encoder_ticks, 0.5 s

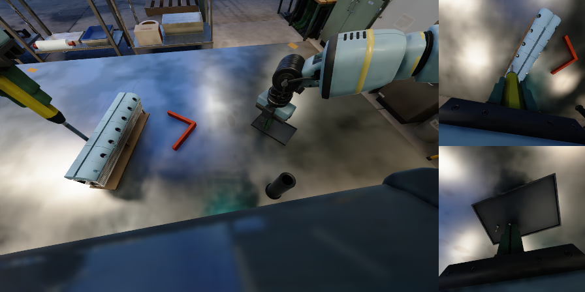R joints 138 42 -125 101 -82 65 111, 524 -246 775, 0 0 -100, -83 -55 0, 2. L joints 144 56 -92 99 105 -104 45, 503 323 1004, 0 -1 -100, 0 -100 1, 30. Torso joints 322. Base. Camera 207 -12 1207, 51 -9 -85, -17 -99 0
3624,2522,631,3198,1115,2784,3306,2,3691,2688,1000,3180,3241,869,2557,30,322,0,0,2048

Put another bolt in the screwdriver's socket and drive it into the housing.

3636,2530,649,3210,1130,2793,3271,0,3705,2678,1012,3162,3253,844,2554,0,322,0,0,2048
